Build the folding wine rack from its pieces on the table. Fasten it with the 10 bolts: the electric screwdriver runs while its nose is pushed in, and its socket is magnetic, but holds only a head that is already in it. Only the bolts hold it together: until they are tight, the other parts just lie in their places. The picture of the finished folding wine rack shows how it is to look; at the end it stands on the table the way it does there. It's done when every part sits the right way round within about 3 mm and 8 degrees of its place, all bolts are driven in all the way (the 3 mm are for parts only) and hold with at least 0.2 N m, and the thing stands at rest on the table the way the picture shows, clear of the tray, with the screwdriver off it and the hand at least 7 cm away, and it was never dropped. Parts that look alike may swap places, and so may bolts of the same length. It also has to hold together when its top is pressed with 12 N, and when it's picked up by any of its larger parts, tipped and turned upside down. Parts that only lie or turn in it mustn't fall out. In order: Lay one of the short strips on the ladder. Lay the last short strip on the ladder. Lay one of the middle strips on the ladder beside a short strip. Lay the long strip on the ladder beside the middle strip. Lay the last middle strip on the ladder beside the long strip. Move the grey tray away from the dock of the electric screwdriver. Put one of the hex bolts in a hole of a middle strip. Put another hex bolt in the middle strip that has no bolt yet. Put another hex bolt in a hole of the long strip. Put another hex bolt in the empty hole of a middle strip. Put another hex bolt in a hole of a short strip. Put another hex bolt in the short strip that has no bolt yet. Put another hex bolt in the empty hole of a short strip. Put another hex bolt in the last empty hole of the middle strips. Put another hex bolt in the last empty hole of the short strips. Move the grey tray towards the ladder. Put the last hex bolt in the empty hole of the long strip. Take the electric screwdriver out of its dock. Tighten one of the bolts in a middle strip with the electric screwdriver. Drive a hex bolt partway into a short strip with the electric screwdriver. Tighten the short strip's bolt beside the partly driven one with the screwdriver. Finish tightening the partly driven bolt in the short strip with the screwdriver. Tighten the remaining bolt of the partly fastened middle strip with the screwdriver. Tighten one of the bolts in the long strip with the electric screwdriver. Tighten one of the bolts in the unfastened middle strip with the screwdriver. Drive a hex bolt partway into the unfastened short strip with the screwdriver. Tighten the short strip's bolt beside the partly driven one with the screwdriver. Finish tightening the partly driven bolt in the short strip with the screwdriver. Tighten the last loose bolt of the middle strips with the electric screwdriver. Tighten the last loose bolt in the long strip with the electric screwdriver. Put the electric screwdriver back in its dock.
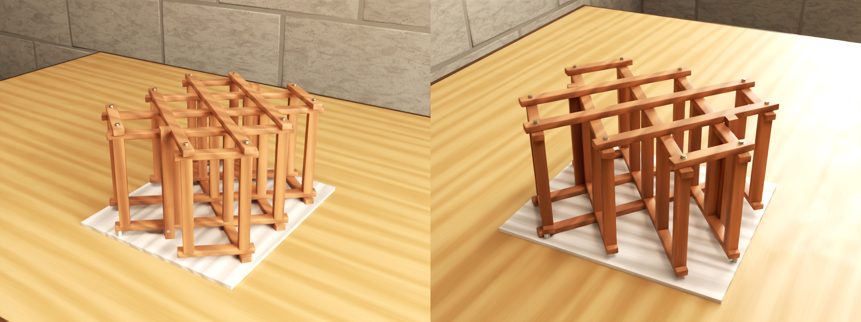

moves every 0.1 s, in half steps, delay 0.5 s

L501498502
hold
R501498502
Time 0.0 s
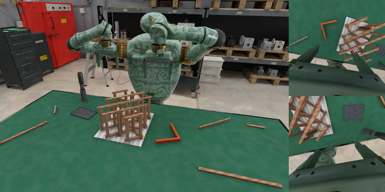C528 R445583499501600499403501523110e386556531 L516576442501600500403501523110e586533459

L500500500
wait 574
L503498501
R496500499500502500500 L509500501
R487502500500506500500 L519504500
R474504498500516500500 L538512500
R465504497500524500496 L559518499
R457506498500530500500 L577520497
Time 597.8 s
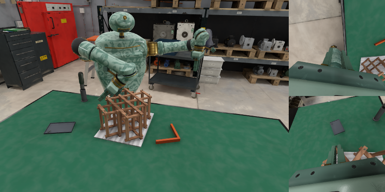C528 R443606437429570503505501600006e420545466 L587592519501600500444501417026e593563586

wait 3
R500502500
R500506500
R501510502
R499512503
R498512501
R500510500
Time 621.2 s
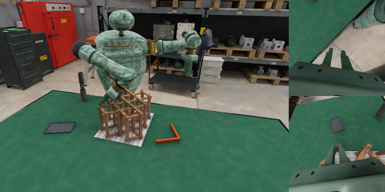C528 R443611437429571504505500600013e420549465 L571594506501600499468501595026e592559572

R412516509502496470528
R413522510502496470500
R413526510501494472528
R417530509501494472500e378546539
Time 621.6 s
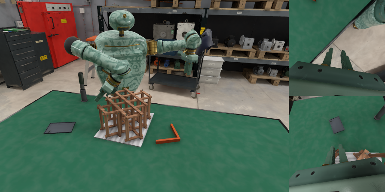C528 R437606438437578503503499600014e411545465 L571594506500600499468501595026e592559572

R421532510501496470528
R421538510501496472500
R417538511499494473506
R420542512499494473500
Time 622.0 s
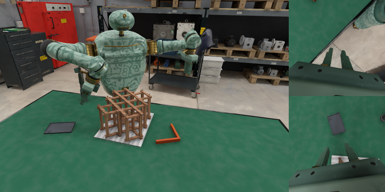C528 R419611439456590502499497600063e381548466 L571593506500600499468501595026e592559572

R427544508500496475500
R434554505501496478500e446528565
R441566505500496481500
R454572507499496485500 L501498502
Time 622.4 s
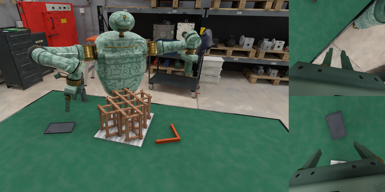C528 R401618441476597501494498600110e356558477 L571593506500600499468501595026e592559572

R468576505499498492500
R484564501499500496500
R492552503
R497536503
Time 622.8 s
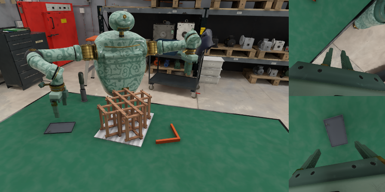C528 R386629442494600500490499600110e340567492 L571593506500600499468501595026e592559572

R499522503
R500510500
hold
hold
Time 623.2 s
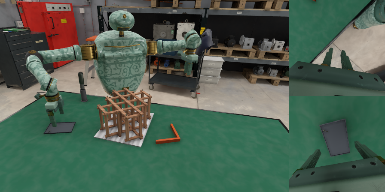C528 R380644443500600500489500599110e336570497 L571593506500600499468501595026e592559572

hold
hold
hold
hold
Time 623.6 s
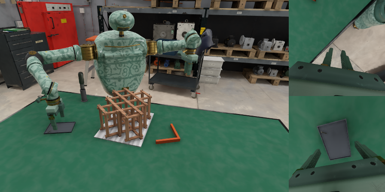C528 R380649443500600499489501599110e336571497 L571593506501600499468501595026e592559572

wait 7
R501502502
R499506503
R498514501
R498520501
R500524500
R501524502
R501520502
R500514500
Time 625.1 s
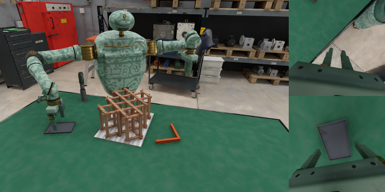C528 R380650443500600499489501599110e337571496 L571593506501600499468501595026e592559572

R500510500
R500508500
R498506501
hold
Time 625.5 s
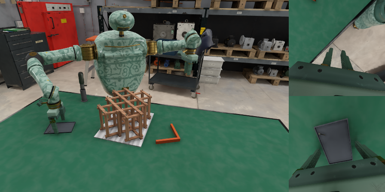C528 R380655443500600499489500599110e337572495 L571593506501600499468501595026e592559572

hold
R501500502500500500460
R500500500500500500460
R500500500500500500460
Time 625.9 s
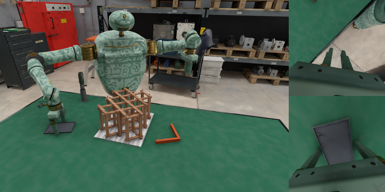C528 R380657443500600499489501599110e338573494 L571593506501600499468501595026e592559572

R500498500500500500490
R501498502500500500490
R501498502500500500490
hold
hold
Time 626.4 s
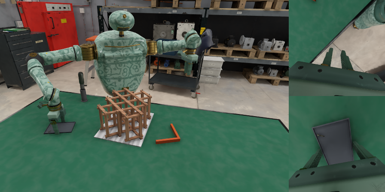C528 R380658443500600499489501599095e338573494 L571593506501600499468501595026e592559572

hold
hold
hold
R500498500
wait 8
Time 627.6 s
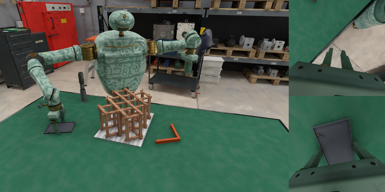C528 R380658443500600499489501599095e338573494 L571593506501600499468501595026e592559572

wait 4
R498490501
R500478500
R509464497500506500500
R520454495500514500500
R532466494498522501500
R541482490498528501500
R545492491500532500500
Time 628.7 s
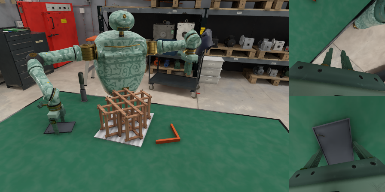C528 R379657443500600500489500599095e338573495 L571593506501600500468501595026e592559572

R547494490499532498500e527494468
R545494491499532498500
R542496492500530500500
R538502494500528500500
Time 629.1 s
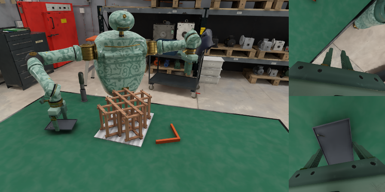C528 R384651442499600499502501600095e339572494 L571593506501600499468501595026e592559572

R534508495498524501500
R520518497498514501500
R510524499
R502520499
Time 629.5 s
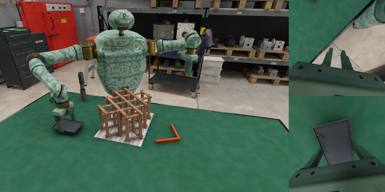C528 R394651439500600500527500596095e344571487 L571593506501600500468501595026e592558572

R498510501
hold
hold
hold
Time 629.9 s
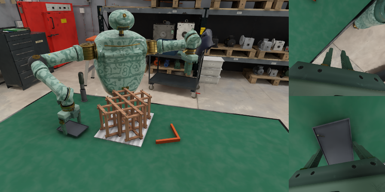C528 R400656438499600499540501592095e349573482 L571593506501600500468501595026e592558572

R499502503500500500500
hold
R499506503500500500514
hold
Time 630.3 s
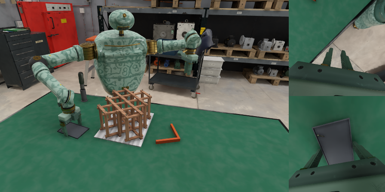C528 R400658438499600499540501592096e350574481 L571593506501600499468501595026e592558572

hold
hold
hold
hold
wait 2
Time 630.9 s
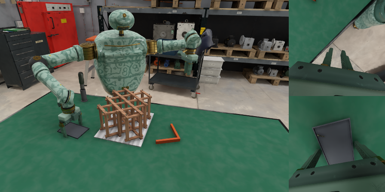C528 R400658438500600499540501592108e350574481 L571593506501600499468501595026e592558572

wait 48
R498502501
R498492501
R496476501
R496458499500496500500
R493448498500488500500
R491462497500478500500
R488480496500468500500
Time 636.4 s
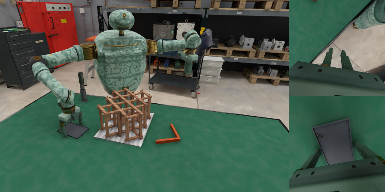C528 R400658438499600499540501592110e350574481 L571593506501600499468501595026e592558572

R485492494500464500500
R484494495501464502477
R484496495501464502500
R485496494500464500476
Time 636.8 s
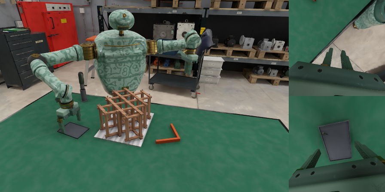C528 R399648438500600499532501595110e347571484 L571593506501600499468501595026e592558572

R485496494500462500500
R485498494500462500479
R485498494500462500500
R485498494500462500479
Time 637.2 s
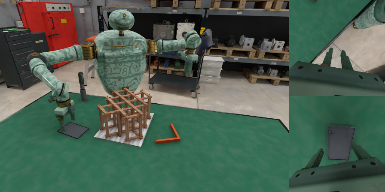C528 R396647436499600499508501600086e346570484 L571593506501600499468501595026e592558572

R485498494500464500500
R485498494500464500492
R484500495500462500500e498492501
R483500493500462500500
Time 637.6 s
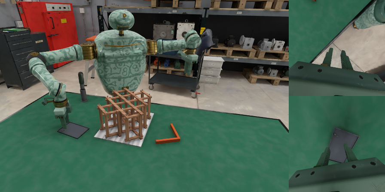C528 R393647435500600499476501597044e345570485 L571593506501600499468501595026e592558572

R485498492500464500500
R485498494500464500500
R484500497500464500500
R484502497500466500500
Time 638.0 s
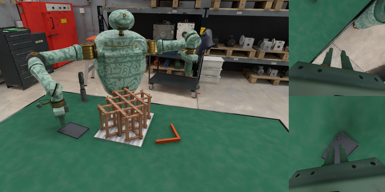C528 R390647434500600499454501589015e345570486 L571593506501600499468501595026e592558572

R485502494501468502500
R488504496501470502500
R491512497500478500500
R493520498500488500500
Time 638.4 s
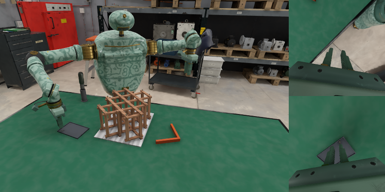C528 R387647432501600499431501572015e344569486 L571593506501600499468501595026e592559572

R496520499
R499516498
R500508500
hold
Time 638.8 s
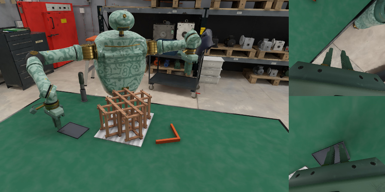C528 R384648431500600499416501554015e344569487 L571593506501600499468501595026e592559572

hold
hold
hold
hold
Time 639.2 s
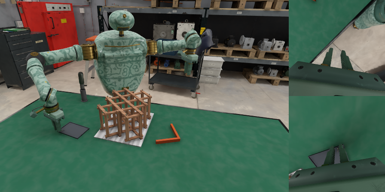C528 R383652431500600500414500552015e345570486 L571593506501600499468501595026e592559572

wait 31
R501500502500498500504
R501500504
R503500508500498500497
R504502511500494500500
R507504515500492500500
R508506516500490500500
